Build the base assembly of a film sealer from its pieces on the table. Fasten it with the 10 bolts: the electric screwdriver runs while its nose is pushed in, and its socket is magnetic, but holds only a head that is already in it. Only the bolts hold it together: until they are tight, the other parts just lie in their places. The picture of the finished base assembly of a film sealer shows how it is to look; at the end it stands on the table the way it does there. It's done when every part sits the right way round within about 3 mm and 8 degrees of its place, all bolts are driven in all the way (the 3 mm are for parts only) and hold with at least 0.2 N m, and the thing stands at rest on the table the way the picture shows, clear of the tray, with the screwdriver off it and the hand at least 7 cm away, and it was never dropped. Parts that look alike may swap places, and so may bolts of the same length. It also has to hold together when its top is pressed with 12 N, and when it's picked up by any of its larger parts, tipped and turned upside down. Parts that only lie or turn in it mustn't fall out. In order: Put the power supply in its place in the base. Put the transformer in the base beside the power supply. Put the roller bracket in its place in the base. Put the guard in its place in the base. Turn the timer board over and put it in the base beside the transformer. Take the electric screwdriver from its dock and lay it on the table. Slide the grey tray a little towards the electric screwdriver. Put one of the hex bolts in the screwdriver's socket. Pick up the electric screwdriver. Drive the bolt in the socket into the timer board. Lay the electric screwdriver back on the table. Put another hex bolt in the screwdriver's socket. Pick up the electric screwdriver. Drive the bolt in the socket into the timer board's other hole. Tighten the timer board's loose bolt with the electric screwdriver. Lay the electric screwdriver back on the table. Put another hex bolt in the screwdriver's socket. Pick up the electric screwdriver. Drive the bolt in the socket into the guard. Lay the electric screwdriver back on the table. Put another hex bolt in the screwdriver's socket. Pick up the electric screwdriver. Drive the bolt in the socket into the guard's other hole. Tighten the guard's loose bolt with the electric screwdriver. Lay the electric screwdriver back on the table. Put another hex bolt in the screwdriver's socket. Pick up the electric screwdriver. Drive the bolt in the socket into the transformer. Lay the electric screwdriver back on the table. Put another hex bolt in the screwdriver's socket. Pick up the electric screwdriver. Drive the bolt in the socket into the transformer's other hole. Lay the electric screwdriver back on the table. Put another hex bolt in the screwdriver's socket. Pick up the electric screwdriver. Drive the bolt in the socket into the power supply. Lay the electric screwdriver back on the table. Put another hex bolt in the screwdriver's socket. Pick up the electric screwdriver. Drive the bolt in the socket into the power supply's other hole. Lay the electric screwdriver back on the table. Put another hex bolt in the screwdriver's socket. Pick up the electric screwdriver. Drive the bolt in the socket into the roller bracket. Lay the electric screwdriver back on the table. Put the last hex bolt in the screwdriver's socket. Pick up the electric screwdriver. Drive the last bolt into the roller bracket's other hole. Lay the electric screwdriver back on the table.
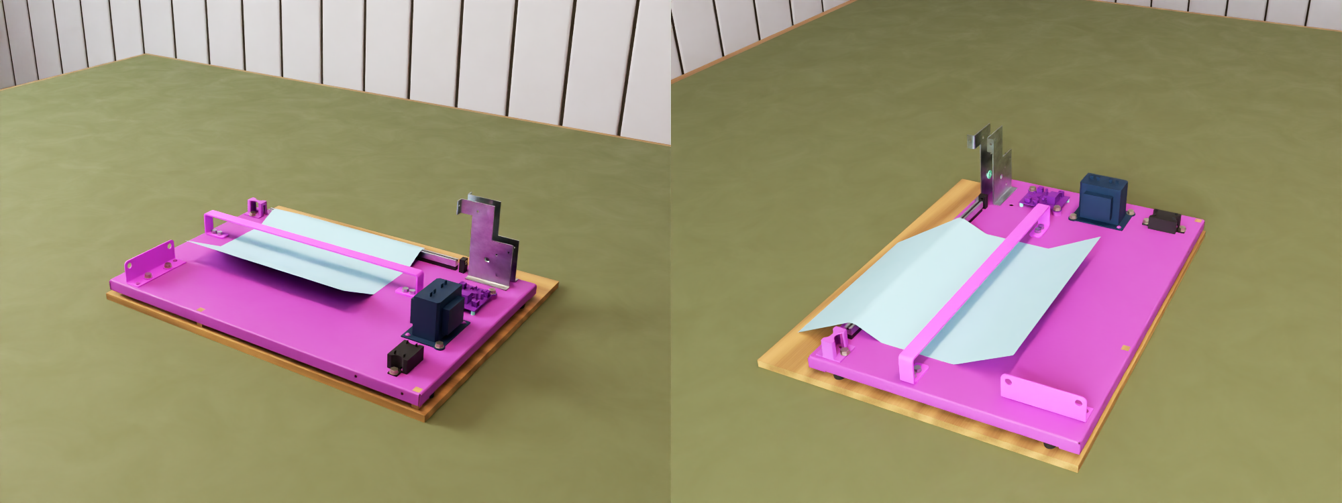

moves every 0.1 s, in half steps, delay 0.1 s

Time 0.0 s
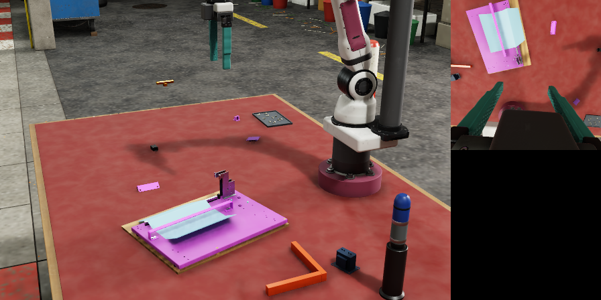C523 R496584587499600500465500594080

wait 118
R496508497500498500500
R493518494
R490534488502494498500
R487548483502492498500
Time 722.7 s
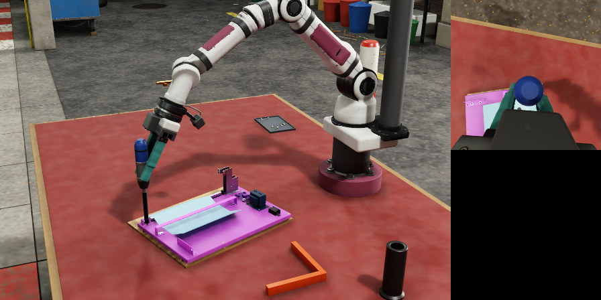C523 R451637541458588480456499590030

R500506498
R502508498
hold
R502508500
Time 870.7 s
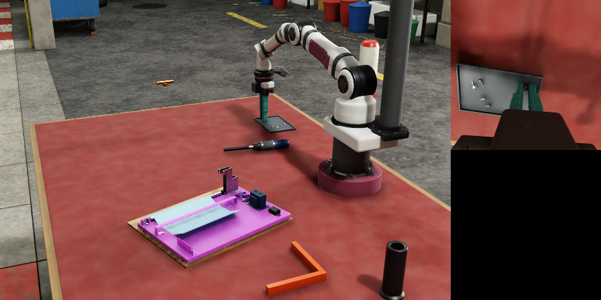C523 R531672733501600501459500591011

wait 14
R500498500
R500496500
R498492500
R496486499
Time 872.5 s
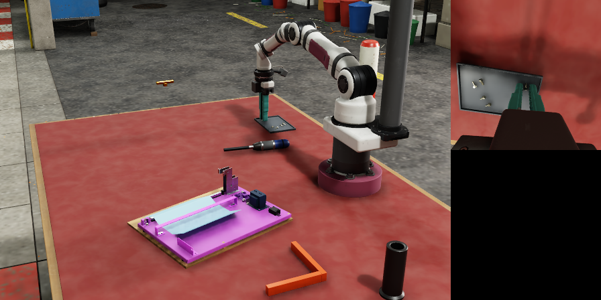C523 R531671733501600501459500591011

R494484499
R493486496
R493490496
R493494496500500502500
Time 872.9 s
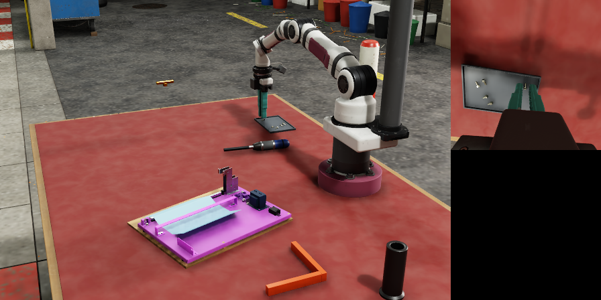C523 R530668732501600501459500591011

R495498497500500502503
R496504497
hold
hold
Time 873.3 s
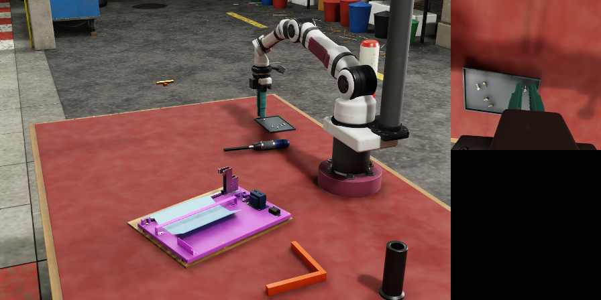C523 R529669732500600501459499591011

R500500500500500500503
R500500500500500500503
R500500500500500500495
hold
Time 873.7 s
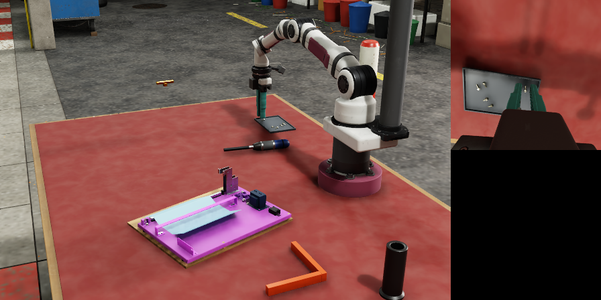C523 R529669732500600501459499591009

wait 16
R502504500
R502506500
R500510500
R500514500
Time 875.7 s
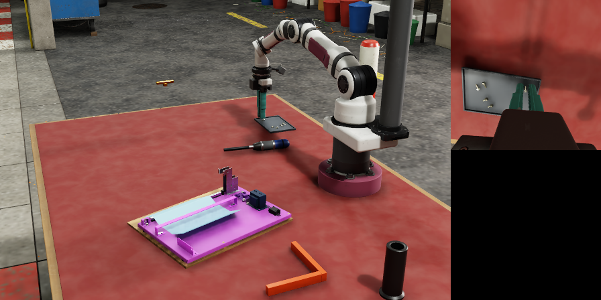C523 R529670732500600500459499591009

R500514500
R500510498
R498506500
R498504500
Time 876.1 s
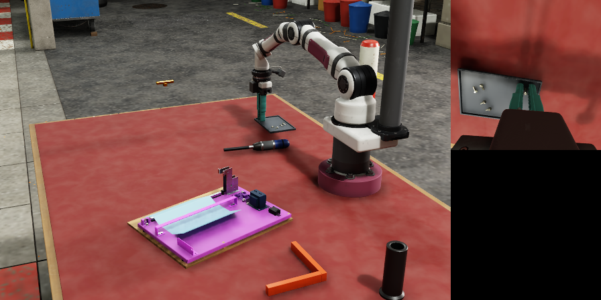C523 R529672732500600500459499591009

R500502500
hold
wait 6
R500500500500500500497
hold
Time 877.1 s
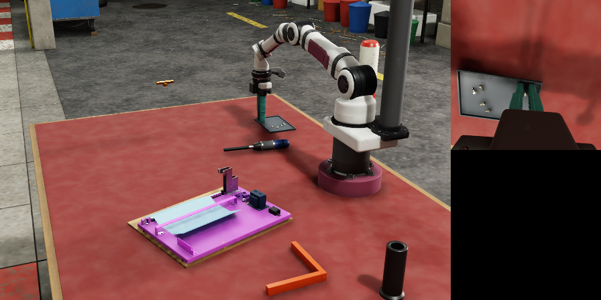C523 R529672732500600501459499591009

hold
R500500500500500500497
hold
hold
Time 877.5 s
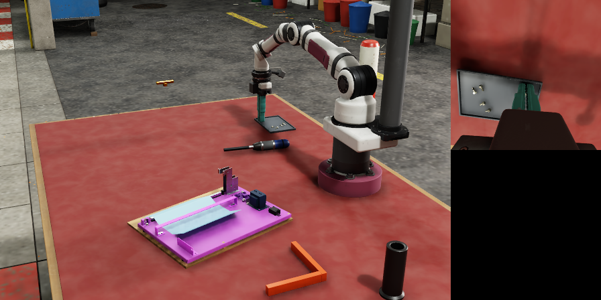C523 R529672732500600501459499591002

R500500500500500500507
hold
hold
hold
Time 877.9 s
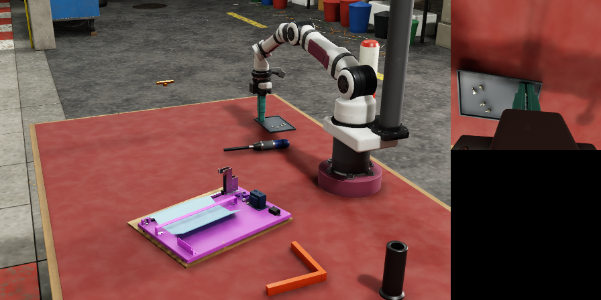C523 R529672732500600501459499591002

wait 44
R500498500500500500492
R500494500
R498486498
R493480493
R485474485500502502500
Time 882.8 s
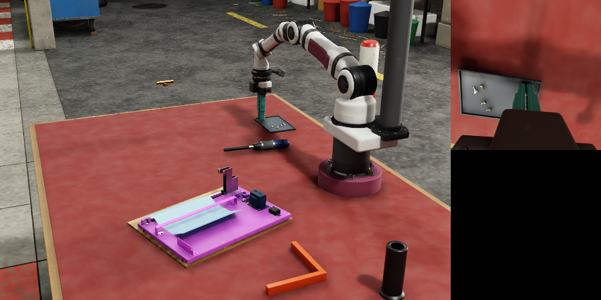C523 R529670732500600501459499591002

R474472476
R463474464499502504500
R454476448499504506500
R446482436498504508500
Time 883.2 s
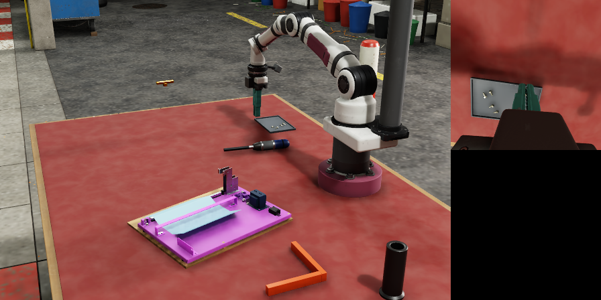C523 R522665725498600501461498592002

R439490428498504508500
R438494424498506508500
R441496418498506508500
R444498413498506510500
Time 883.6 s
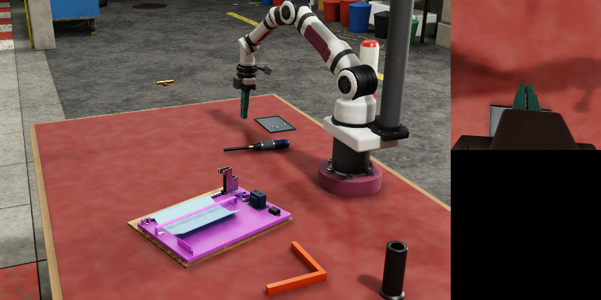C523 R508662708491600502465495594002

R447498409498506510500
R450498406498504510500
R452500404498504510500
R459502404498506510500
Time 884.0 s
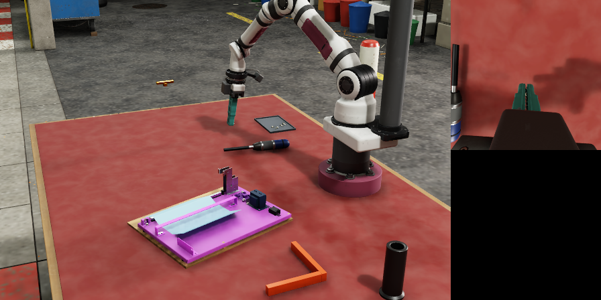C523 R499662691485599502469493595002

R467506403498506510500
R475510405498506510500
R480510410498504508500
R484512421498504508500
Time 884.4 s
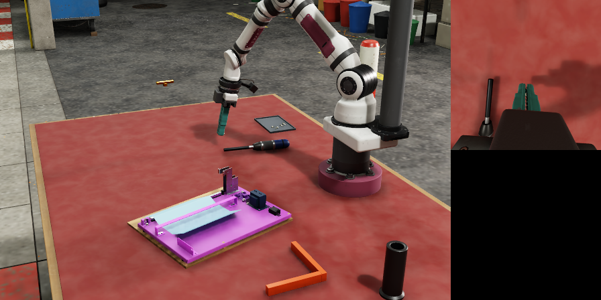C523 R492664669478598504474491596002

R490518439497504505500
R497520456497502504500
R499520473
R501516486500500502500
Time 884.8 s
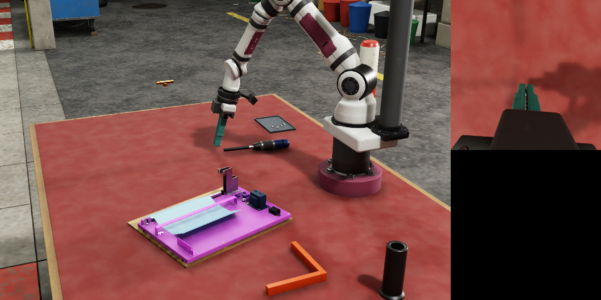C523 R491667659476597503476491597002

R501512494
R500506498
hold
hold
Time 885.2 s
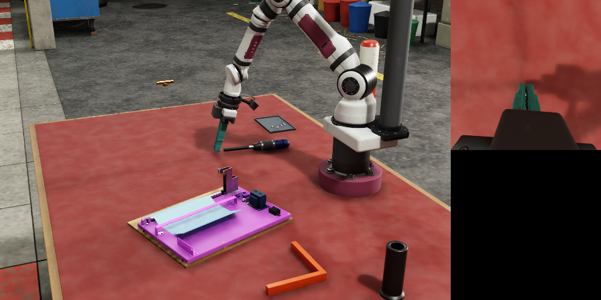C523 R491669658475597503476491597002

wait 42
R502500498
R504500499
R504502499
R504502499
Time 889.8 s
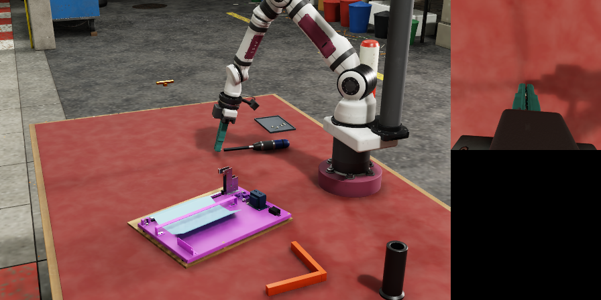C523 R491669658475597503476491597002

R504502499
R504500499
R502500498
hold
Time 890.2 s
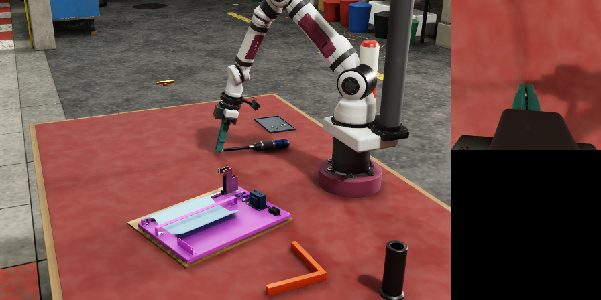C523 R492670657475597503476491597002

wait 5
R500500502
hold
hold
hold
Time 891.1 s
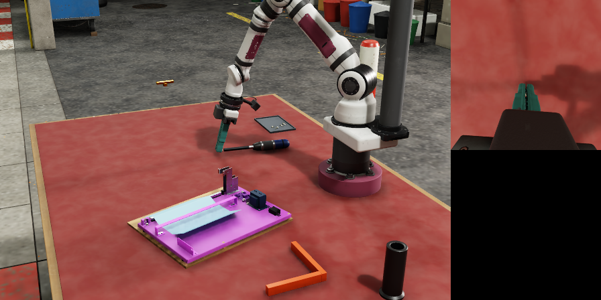C523 R492670658475597503476491597002

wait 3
R500498500
hold
R502498500
hold
hold
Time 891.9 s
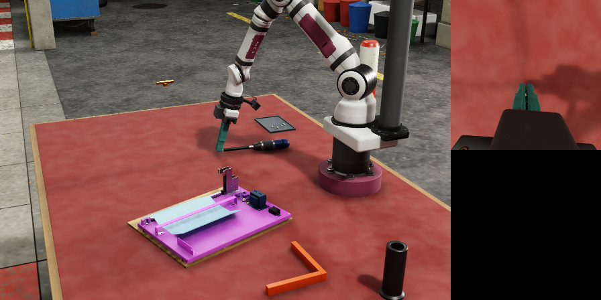C523 R492669658475597503476491597002

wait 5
R502500500
R504500503
hold
R502500500
R504500501
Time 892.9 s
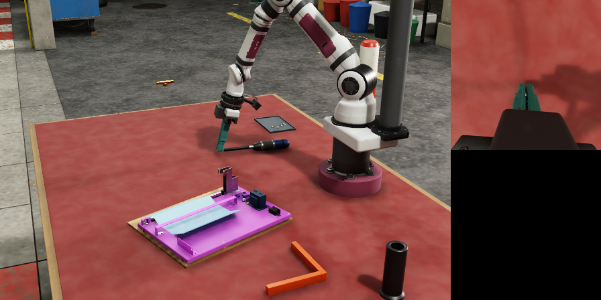C523 R493669658475597503476491597002

R504500501498500500500
R504502501486500497500
R504502499475500493500
R502500498469500494500
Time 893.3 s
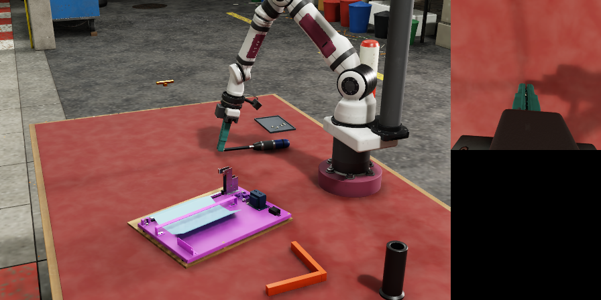C523 R494670658477597494476500597002

R502500500469500494500
R502500502469500494500
R502500502471500492500
R504500501471500492500
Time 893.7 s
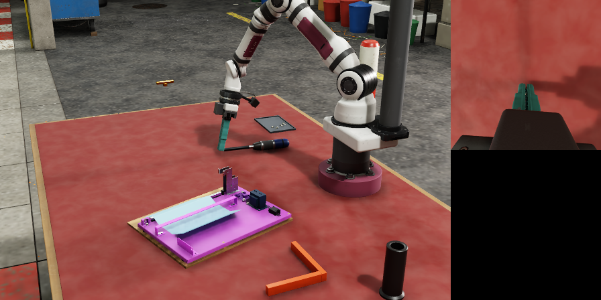C523 R494669658482595474476521595002

R504500501471502494500
R502500500469502494500
R502500500469500494500
R504500501469500494500
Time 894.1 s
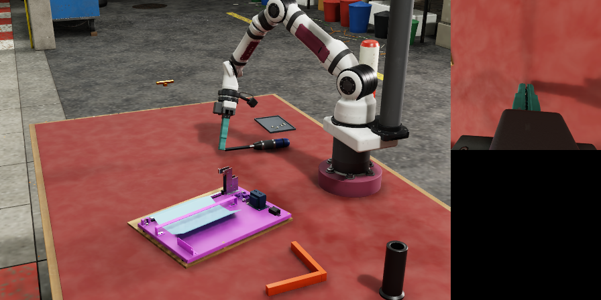C523 R494669658487588454479543588002

R504500501471500494500
R502502500471500494500
R502502500469500494500
R502500500469500492500
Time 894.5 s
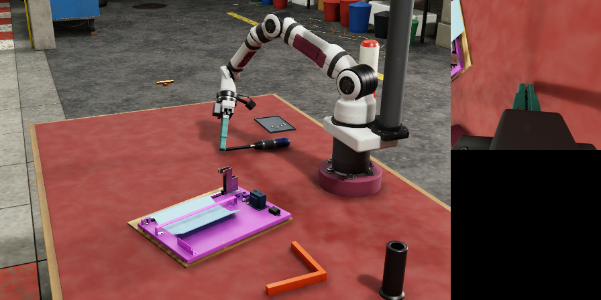C523 R495669658491576435481562576002

R504500501469500492500
R502500500469500494500
R502502500473502494500
R502502498484502497500
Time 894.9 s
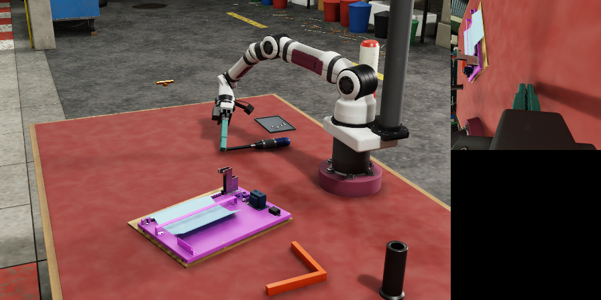C523 R496669658495558419485580558002

R502500498496500499500
R502500498512500502500
R504500499525500505500
R504498501531500506500
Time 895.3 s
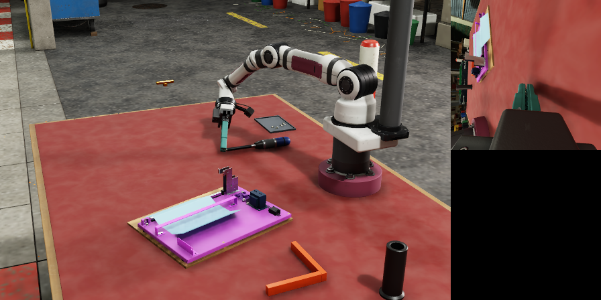C523 R496670658494561421485578561002

R504498503531500506500
R504498503527498506500
R504498503522498504500
R500498502
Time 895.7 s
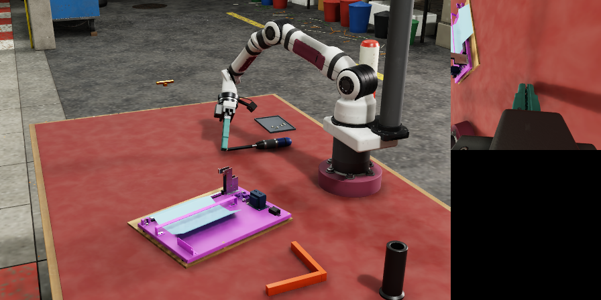C523 R497669658491576435481562576002

R498500500504500501500
R496500497
R495500497
hold
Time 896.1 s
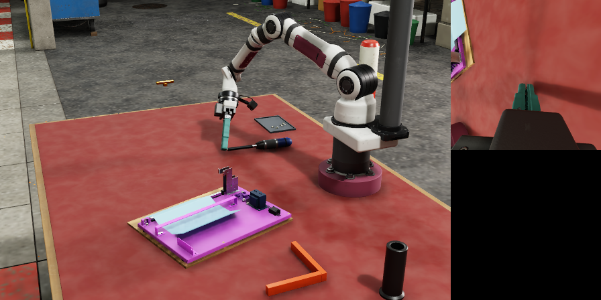C523 R496669658490578438480559578002

hold
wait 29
R498500500500500500514
R498500500500500500508
hold
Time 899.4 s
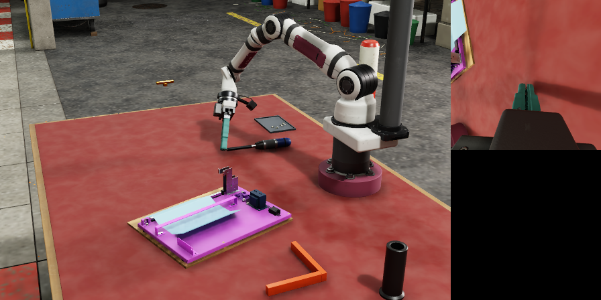C523 R496669658490578438480560578004

hold
hold
hold
hold
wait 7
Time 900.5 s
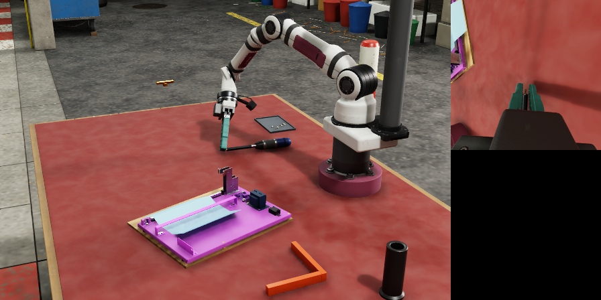C523 R496669658490578438480560578010

hold
hold
hold
hold
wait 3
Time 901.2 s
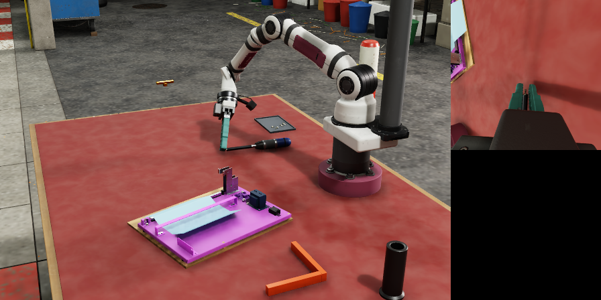C523 R496669658490578438480560578010

hold
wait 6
R502498502
R501494504
R500488508
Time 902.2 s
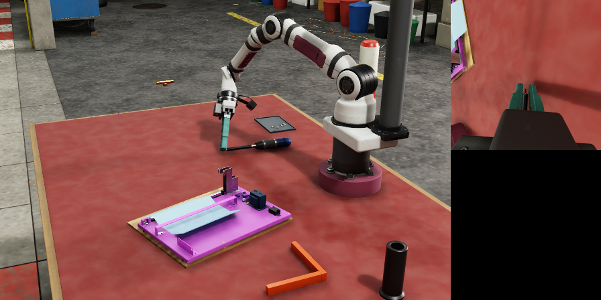C523 R496669659490578438480560578010

R500482510498502500506
R504476511496508497500
R508470510495514495510
R514468509492522490500
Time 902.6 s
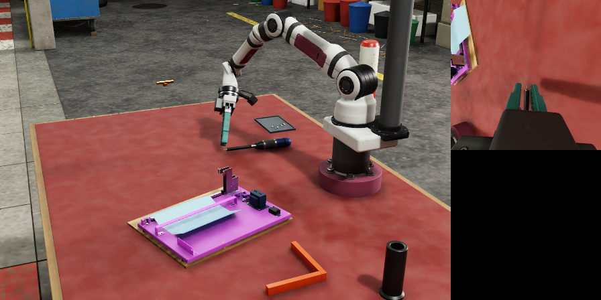C523 R497664661488577437486561578020

R519468508486532487505
R521472506481542484500
R525478505479548481506
R526482503478552479500
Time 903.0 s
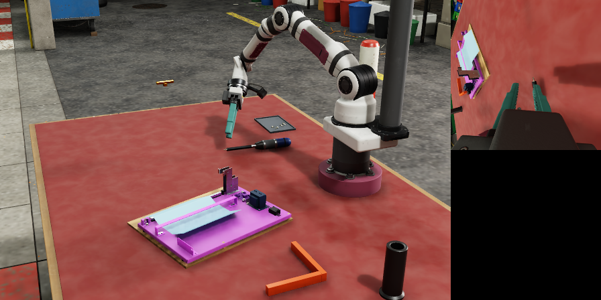C523 R501658662477571433515570570031

R526486501476554477505
R526486501472552476500
R526486501472552478505
R524490501472552478500
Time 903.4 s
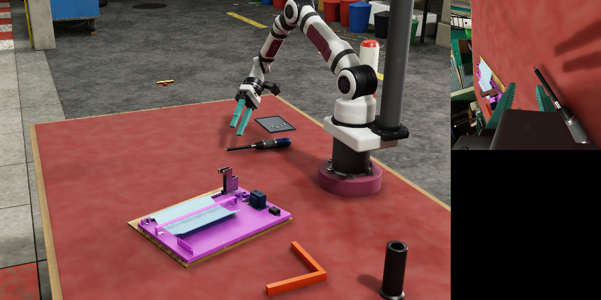C523 R507655663461563433550576542041

R522494501472550478503
R522494504470550477500
R523496507470550479500
R523500507470550479500
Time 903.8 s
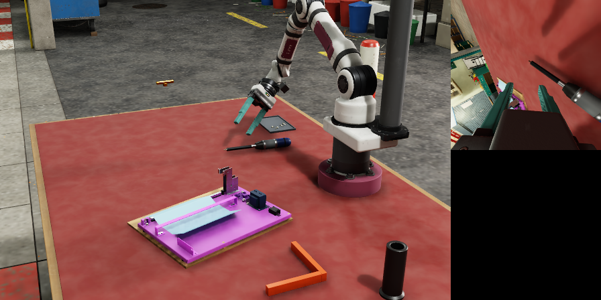C523 R512654664445556438571571502044

R523502507468548479500
R524504505466548479500
R525506505465548481505
R525508505465548481500
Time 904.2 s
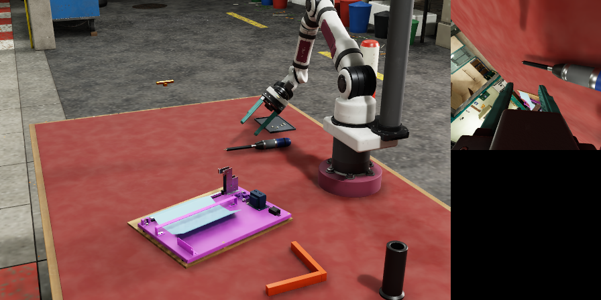C523 R517654665432551447573555459044

R525510505465546481500
R525512505465546483497
R525514505464546484500
R525516505462546484500
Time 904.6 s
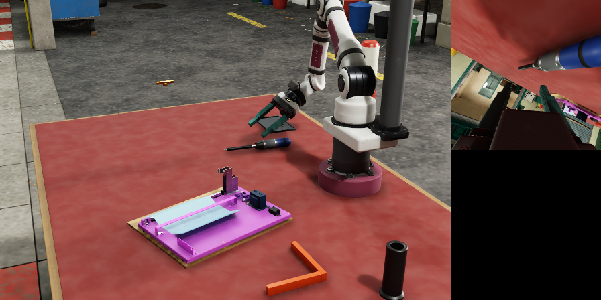C523 R522657666422548460558531424047

R524518505462544484500
R522516502468538487500
R518516502475530491500
R512514502483520492500
